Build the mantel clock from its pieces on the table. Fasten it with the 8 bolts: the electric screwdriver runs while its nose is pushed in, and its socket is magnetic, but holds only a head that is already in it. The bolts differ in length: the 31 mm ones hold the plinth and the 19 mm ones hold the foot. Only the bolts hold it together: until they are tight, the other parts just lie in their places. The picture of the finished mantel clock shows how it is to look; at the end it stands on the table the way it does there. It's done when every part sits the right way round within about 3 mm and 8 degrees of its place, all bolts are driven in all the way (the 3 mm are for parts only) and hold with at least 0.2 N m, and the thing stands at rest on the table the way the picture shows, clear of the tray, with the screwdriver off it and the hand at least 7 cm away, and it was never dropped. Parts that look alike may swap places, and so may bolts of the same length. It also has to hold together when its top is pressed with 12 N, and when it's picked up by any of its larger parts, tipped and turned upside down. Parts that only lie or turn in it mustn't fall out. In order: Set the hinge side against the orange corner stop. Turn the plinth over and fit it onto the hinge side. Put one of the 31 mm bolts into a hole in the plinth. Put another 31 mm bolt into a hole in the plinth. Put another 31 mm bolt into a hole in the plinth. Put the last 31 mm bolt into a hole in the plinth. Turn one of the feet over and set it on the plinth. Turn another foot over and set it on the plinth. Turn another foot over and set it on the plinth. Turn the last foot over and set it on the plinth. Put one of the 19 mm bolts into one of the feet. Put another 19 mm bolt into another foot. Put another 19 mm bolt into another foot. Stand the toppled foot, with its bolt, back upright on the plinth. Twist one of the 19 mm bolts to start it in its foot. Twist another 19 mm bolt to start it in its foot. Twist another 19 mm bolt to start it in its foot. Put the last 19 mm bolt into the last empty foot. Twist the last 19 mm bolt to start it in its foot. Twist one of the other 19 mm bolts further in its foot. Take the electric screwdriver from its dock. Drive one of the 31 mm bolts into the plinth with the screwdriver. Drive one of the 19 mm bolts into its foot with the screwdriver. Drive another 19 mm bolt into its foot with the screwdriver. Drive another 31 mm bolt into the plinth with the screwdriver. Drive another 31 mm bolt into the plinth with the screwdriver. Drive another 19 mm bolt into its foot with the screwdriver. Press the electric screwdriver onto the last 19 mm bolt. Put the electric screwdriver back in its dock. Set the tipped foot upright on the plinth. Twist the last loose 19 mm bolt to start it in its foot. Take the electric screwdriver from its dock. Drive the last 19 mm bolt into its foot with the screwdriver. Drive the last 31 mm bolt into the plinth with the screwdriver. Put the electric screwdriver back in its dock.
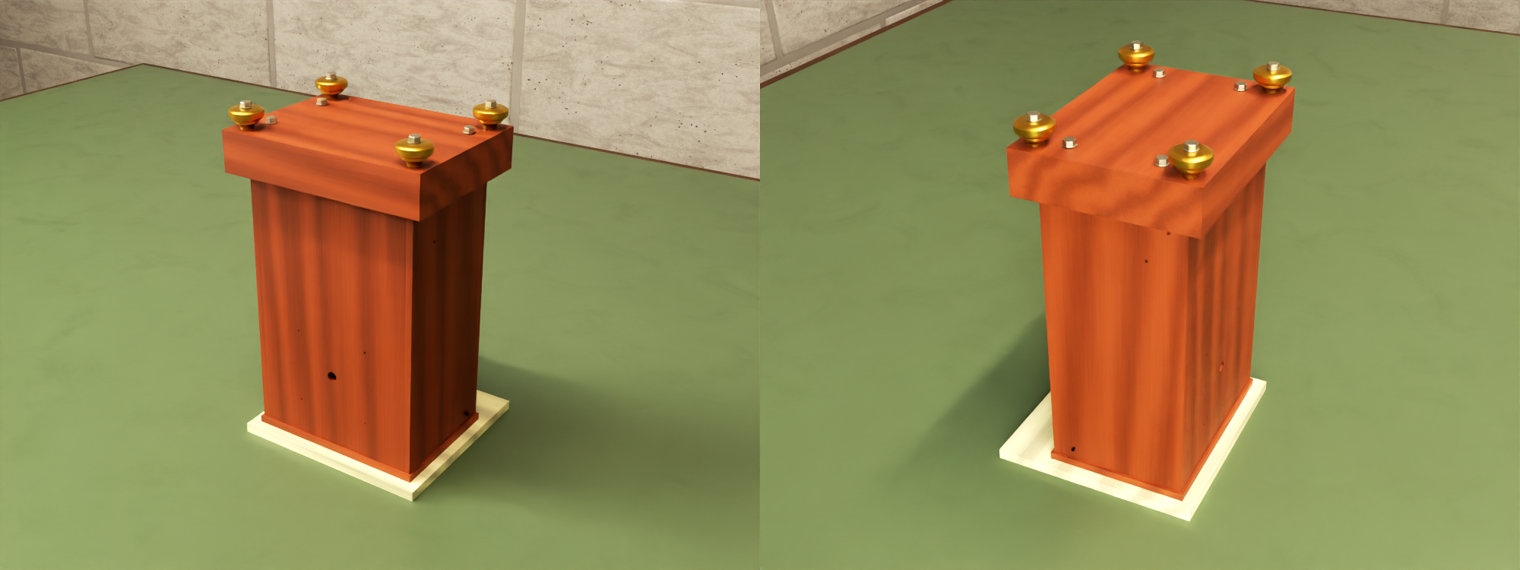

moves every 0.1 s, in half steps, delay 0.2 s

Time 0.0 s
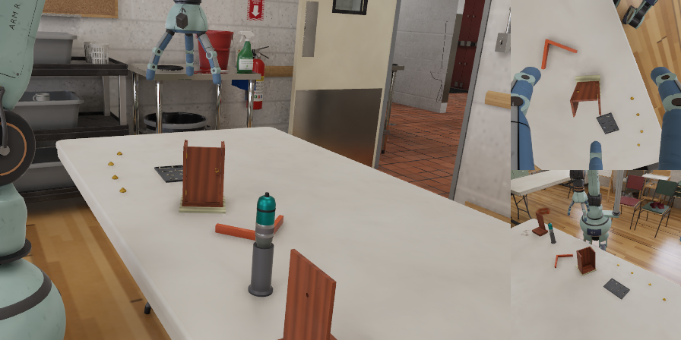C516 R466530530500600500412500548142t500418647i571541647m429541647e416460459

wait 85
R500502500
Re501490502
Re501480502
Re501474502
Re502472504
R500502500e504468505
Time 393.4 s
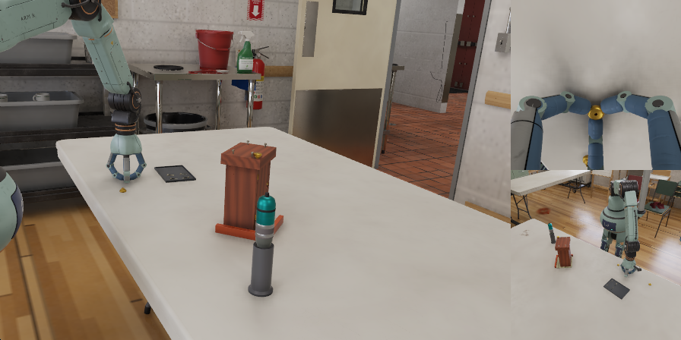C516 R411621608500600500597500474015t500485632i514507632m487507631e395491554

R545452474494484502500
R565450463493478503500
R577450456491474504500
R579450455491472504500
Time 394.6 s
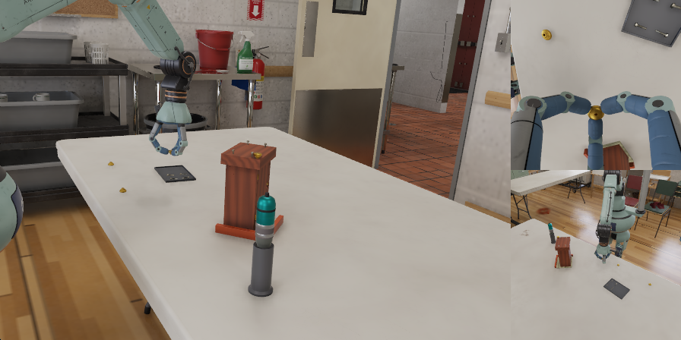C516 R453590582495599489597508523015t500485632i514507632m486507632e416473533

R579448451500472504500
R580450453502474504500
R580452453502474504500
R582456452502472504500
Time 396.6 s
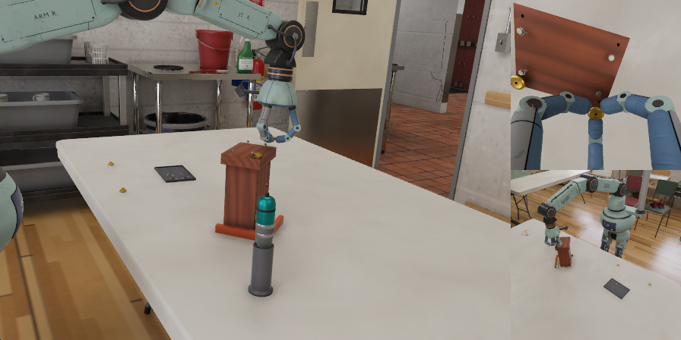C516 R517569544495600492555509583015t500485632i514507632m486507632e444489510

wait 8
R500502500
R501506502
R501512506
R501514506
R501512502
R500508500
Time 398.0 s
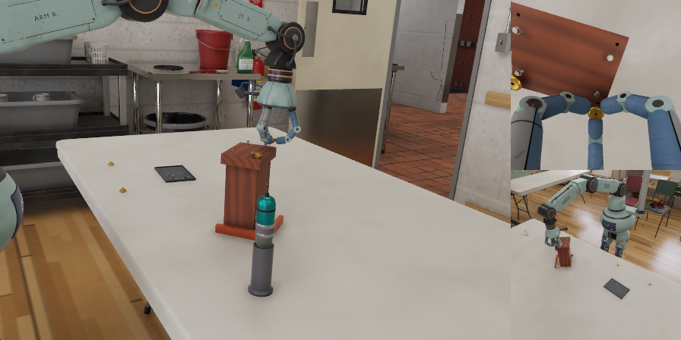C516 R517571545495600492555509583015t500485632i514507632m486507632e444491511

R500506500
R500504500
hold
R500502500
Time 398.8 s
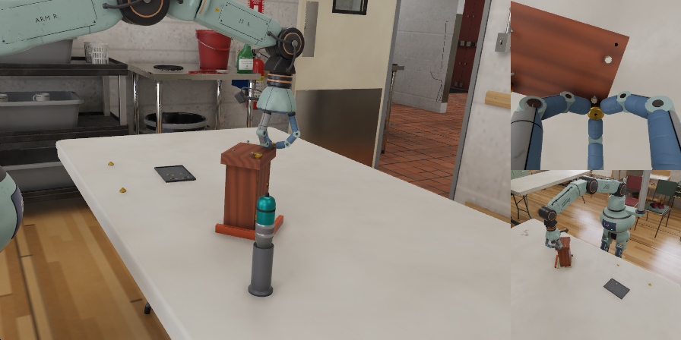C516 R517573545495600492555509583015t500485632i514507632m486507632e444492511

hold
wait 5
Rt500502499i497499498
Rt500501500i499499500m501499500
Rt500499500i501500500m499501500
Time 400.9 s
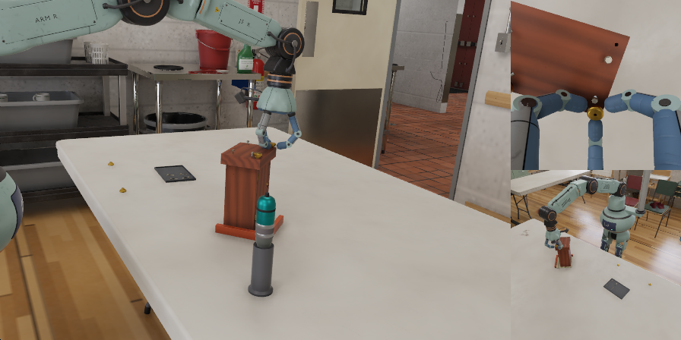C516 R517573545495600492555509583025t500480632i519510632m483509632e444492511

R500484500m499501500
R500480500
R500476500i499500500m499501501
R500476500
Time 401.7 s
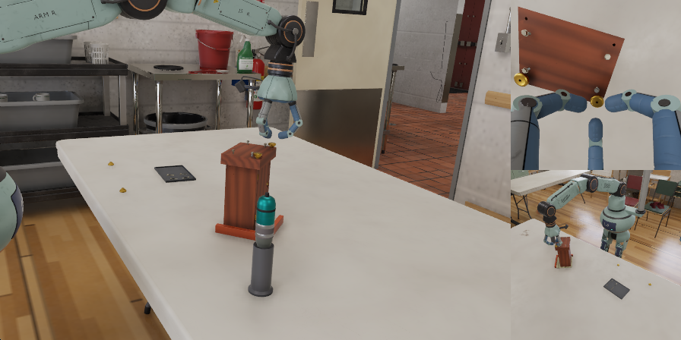C516 R517567545495600492555509583026t500479632i518510632m482510633e443489511

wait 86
R498496501
R489486505501496502500
R473480509499494503500t500502500i498499500m502499500
R447486518499490503500t500505498i494497497m507497497
R425496528499486503500t500510495i488493492m513493492
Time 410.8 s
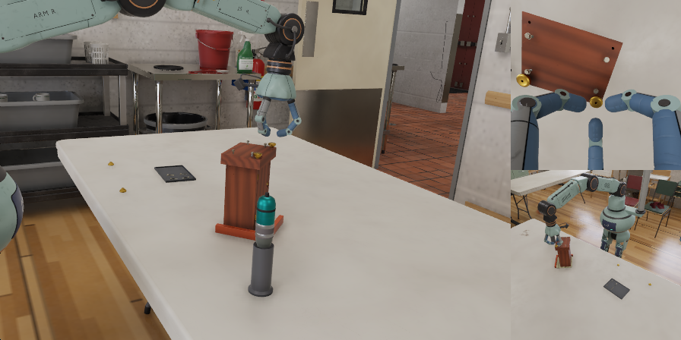C516 R514564546494600492553510584026t500479632i518510632m482510633e442486511

R413502535499484503500t500514491i482490486m518490486
R411508536499482503500t500515491i482489485m518489485
R413514535499480503500t500511494i487492491m513492490
R414522533501480502500t500509497i487493492m513493492
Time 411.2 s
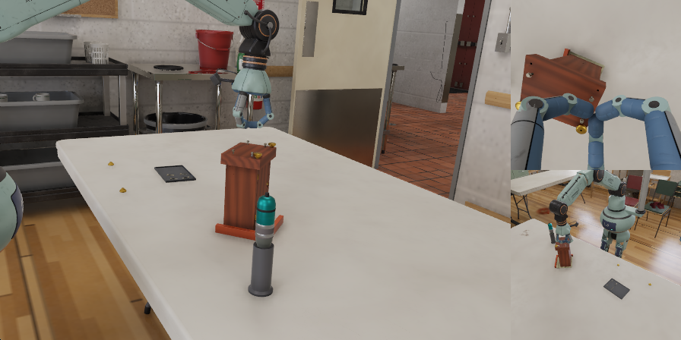C516 R496565553494599491542511590000t500491626i507503625m494503625e432471514

R418534533501482502500t500510496i486493491m514493491
R417544536501482502500i487493491
R414550533501480502500t500508496i488494492m512494492
R412548529501480502500t500496504i504503504m496503504
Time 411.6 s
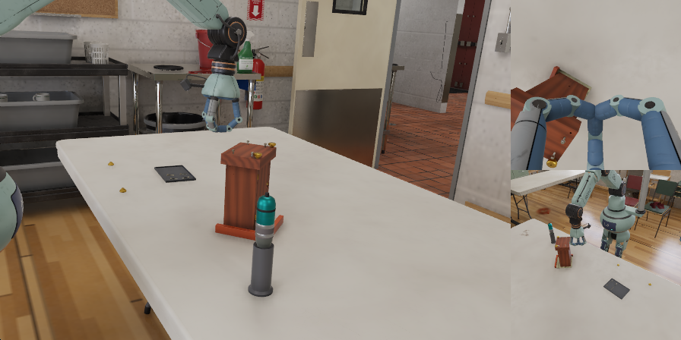C516 R478572560495599490529511595000t500492629i506503628m494503628e424465519

R417546529503480501500
R420546532503478501500
R421546534504478500500
R421548534504478500500
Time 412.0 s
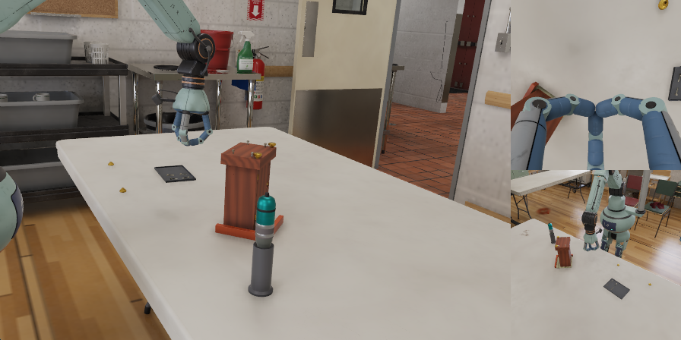C516 R459582567496599490513510599005t500489632i509505632m491505632e417464524

R421546530504480500500
R419548529504478500500
R419544529506478499500
R415544530506478499500
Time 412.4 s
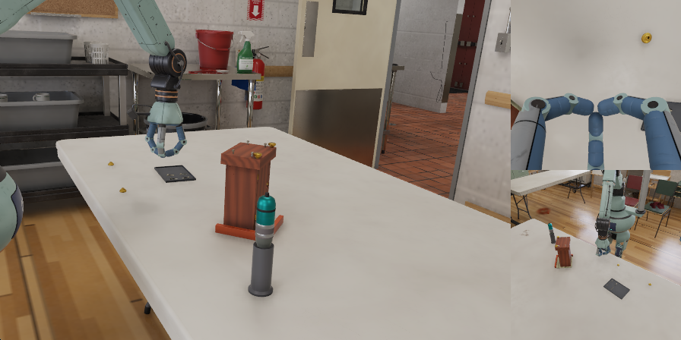C516 R441593574498600493496507600007t500488632i510506632m490506632e410465531

R421544530506478499500
R429542526507480501500
R438538522507484501500
R451536519506488499500
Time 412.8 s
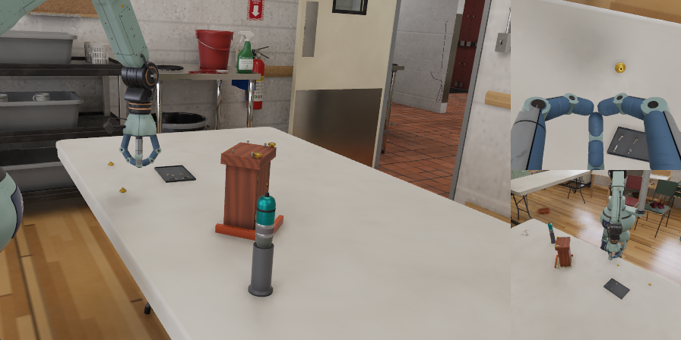C516 R424603581499600497480503598007t500488632i510506632m490506632e403468539

R472534512504492500500
R491530504
R498516501
R499504498500500500500
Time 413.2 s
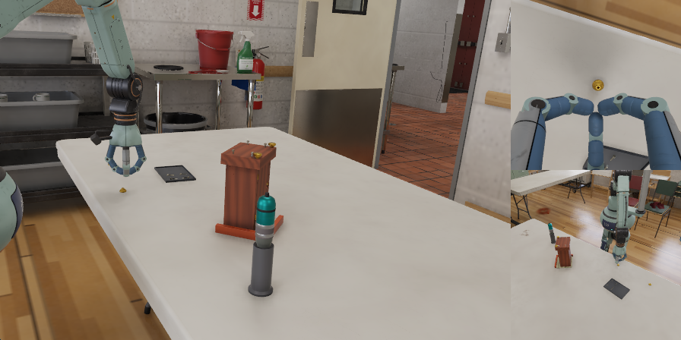C516 R417610584499600500474500597007t500488632i510506632m490506632e401473543

hold
R500500500
hold
hold
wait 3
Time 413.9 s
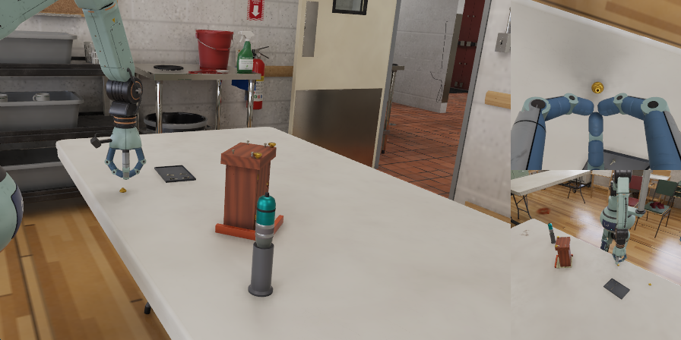C516 R417611583499600500474500597007t500488632i510506632m490506632e401473543

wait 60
R497506499
R493518499
R490530498
R492532497
R494530496
R497520497
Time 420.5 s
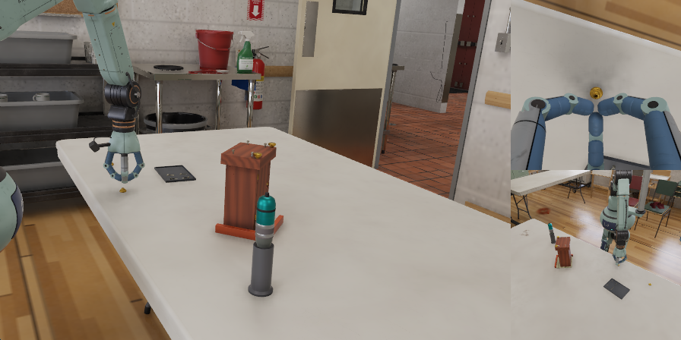C516 R416616583499600500474500597007t500488632i510506632m490506632e401477545

R499514498
hold
hold
hold
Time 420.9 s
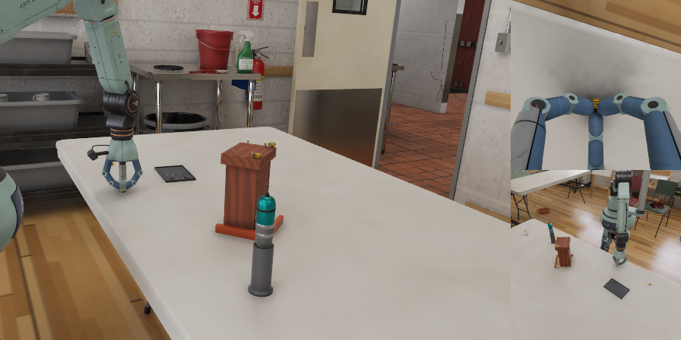C516 R415620583499600500474500597007t500488632i510506632m490506632e401479546

hold
Ri500500501
hold
Rt500500501m500500501
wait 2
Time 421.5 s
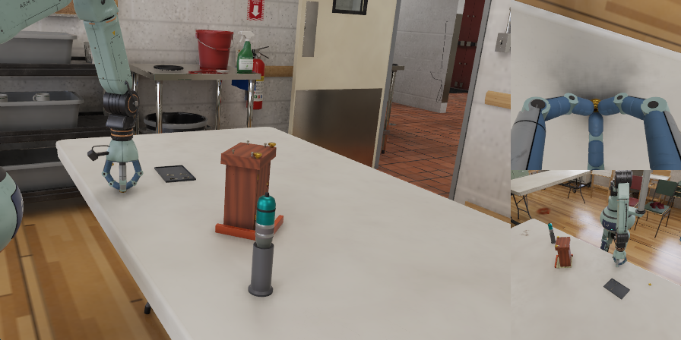C516 R415619583499600500474500597007t500488632i510506633m490506632e401479546

hold
R504506500
R508506499502500506500
R510506498505500517500i499499500
R512506497506500528500m500500499
R514506496508500534500i497498499
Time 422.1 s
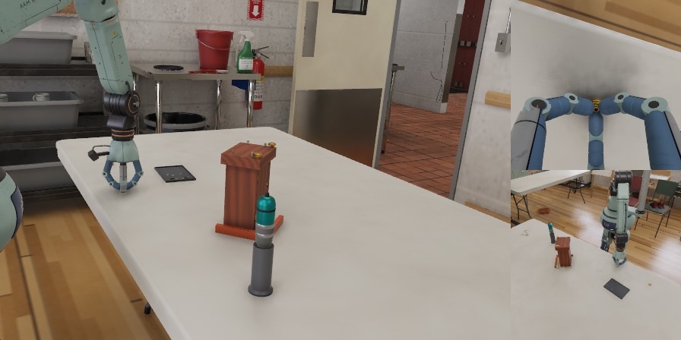C516 R416620582496600501474498597008t500488633i511507633m490506633e404480545

R514506496510500533500
R514504498510500533500i496497498
R513504499510500533500
R512506497509500535500t500501500i495496497
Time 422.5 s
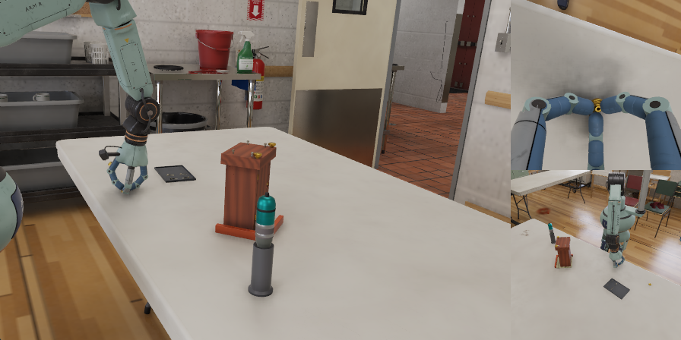C516 R417620582473596507476486596009t500488633i512508634m490506632e414484541

R512506497509500535500
R512506497510500533500m500500501
R513504499510500533500i494496496
R513504499510500533500i493495496
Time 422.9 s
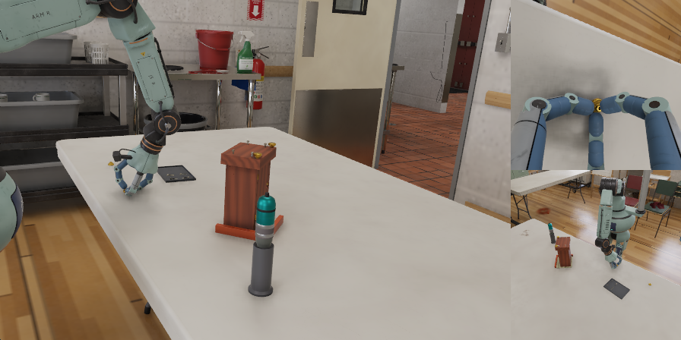C516 R419620582450586513481475595009t500489633i512507634m490506632e423493538

R510502498507500525500i493496496
R510502498502500504500t500499500i494496496m499499501
R508502499498500490500i494496496m498499501
R507502497496500486500i494496495
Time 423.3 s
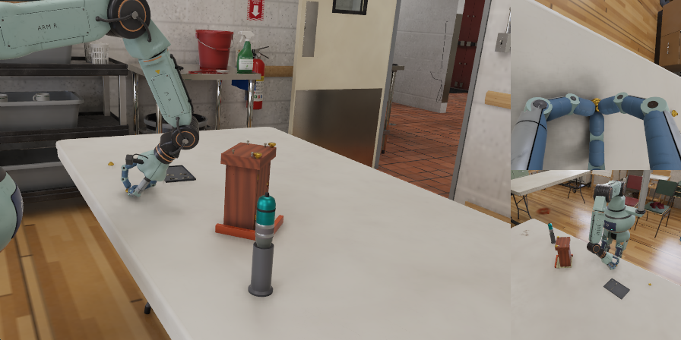C516 R421619581435574517486467593006t500490633i511506634m491506632e428500536

R507502497497500488500
R510504498i493496494m500500499
R512504497i493496495
R512506497501500502500
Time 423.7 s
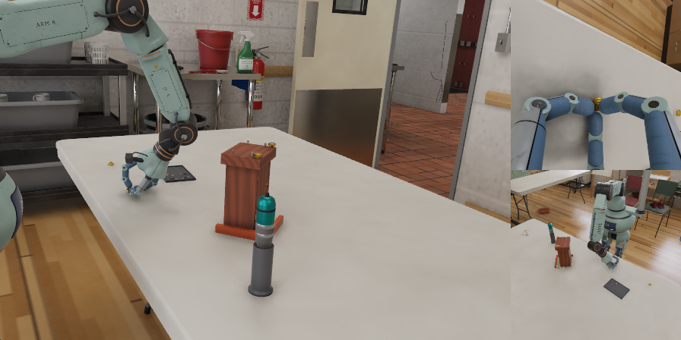C516 R422619581441579515484470594008t500489633i511506632m490505633e427496536

R511502500502500504500i498499500
R512500497i501501502
R513502494i504502504
R514504496i505503504
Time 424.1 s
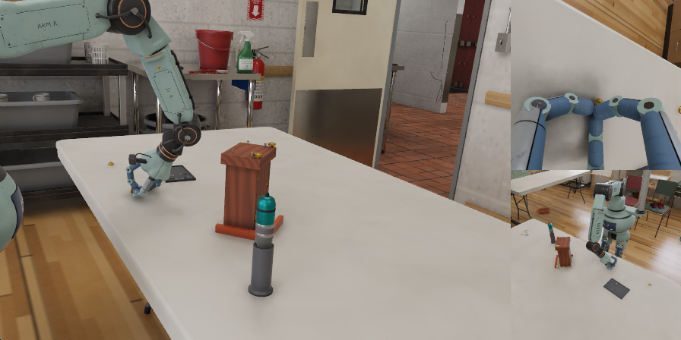C516 R425619581440579516484469594003t500488633i505503629m490505632e429498535

R510504498
hold
Rm499500501
Rt500499501
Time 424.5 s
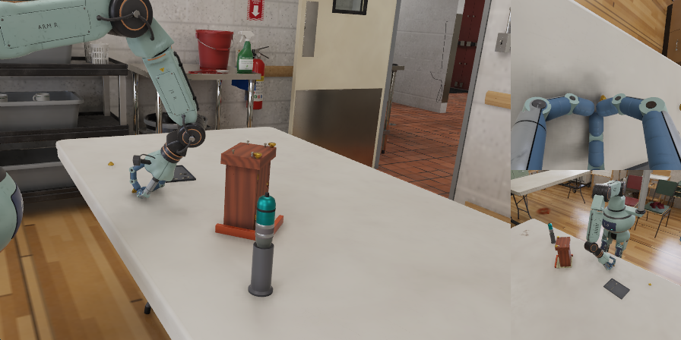C516 R427620580440579516484469594006t500489632i509505632m491506632e430499534

hold
hold
Rt500498501m498499501
R500496500499500498500
R499484503495498493500
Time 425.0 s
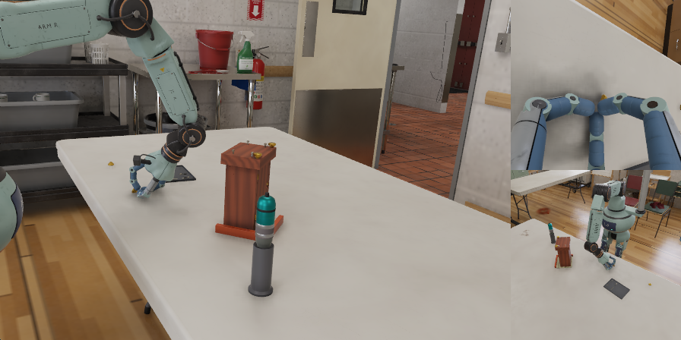C516 R427620580440579516484469594006t500489632i510505633m491506632e430499534

R497478503491498489500
R495484504487498480500t500501500m500501500
R495492504484496472500
R496494506485496470500
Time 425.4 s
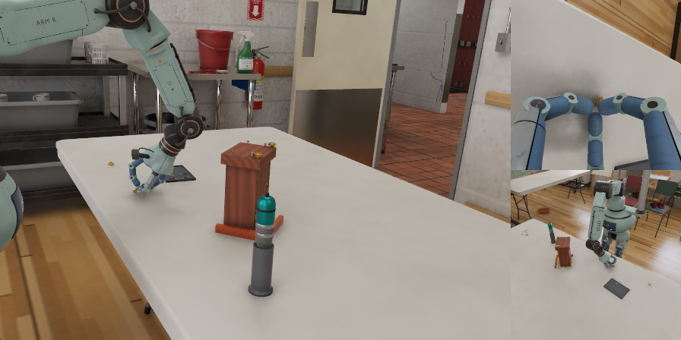C516 R427616580448585510481477595008t500488633i510505633m489505633e426493536

R495494504486496467500
R495492504488498466500
R495492504491498465500
R495492504494498466500
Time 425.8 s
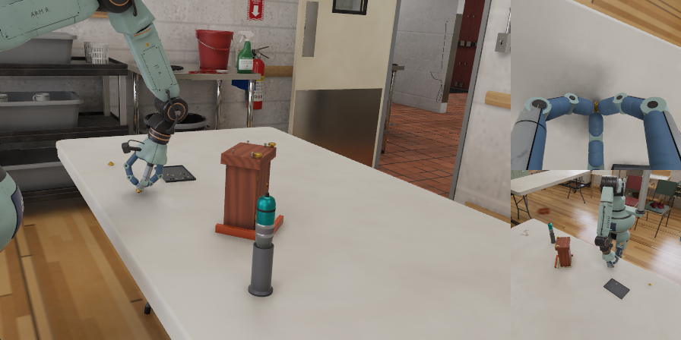C516 R427615581470595499475493596007t500489633i510506633m490506633e417485540

R495494504498500470500
R495496504502500475500
R497496503505500481500
R496496502504500485500
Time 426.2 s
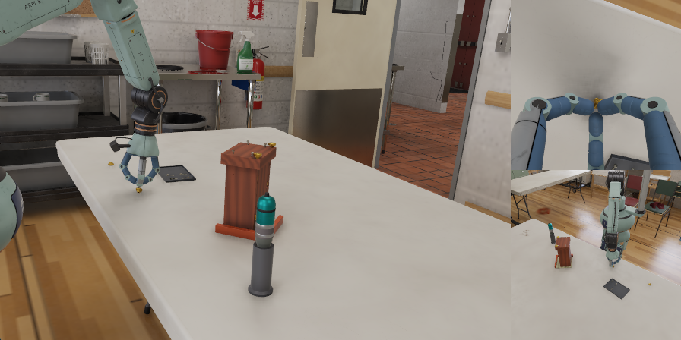C516 R426614581492600497473500596007t500489633i510506633m490506633e409479542

R496498502502500490500
hold
hold
hold
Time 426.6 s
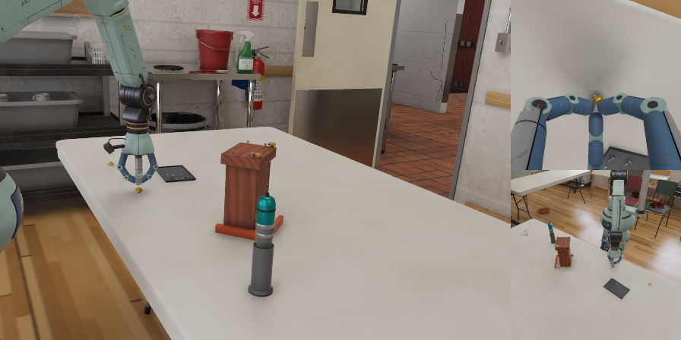C516 R426614582500600500474500596007t500489633i510506633m490506633e407476542

hold
R500500500502500499500
hold
hold
hold
